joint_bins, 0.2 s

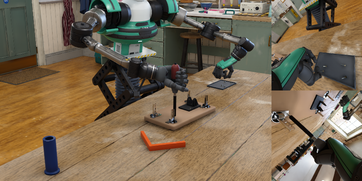R joints 83 58 -92 70 0 32 -18, 711 -285 178, 98 15 -11, -18 96 -23, 0, tips 36 62 103, 19 36 70, 5 35 71, -9 31 68, -22 29 67. L joints 60 45 -54 75 97 -104 -104, 462 254 44, -5 5 -100, 66 75 1, 4, tips 17 -33 106, 18 -61 108, 6 -44 74, -10 -40 66, -21 -39 59. Torso joints 227. Base. Camera 1612 -1289 594, -73 60 -31, 64 77 -1

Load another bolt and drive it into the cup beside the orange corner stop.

127 128 128 127 128 128 128 0 128 128 128 128 128 128 128 128 128 128 128 128 128 128 128 128 128 128 128 128 128 128 9 128 128 128 128 128 128 128 128 128 128 128 128 128 128 128 128 128 128 128
